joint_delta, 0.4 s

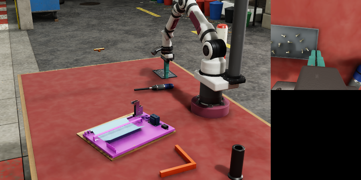R joints 88 50 92 -12 44 82, 12 -448 776, 0 -1 -100, 2 100 -1, 3. Camera 795 1218 1456, -31 -87 -38, -94 34 -2

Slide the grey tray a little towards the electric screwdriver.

R494484535506484510497
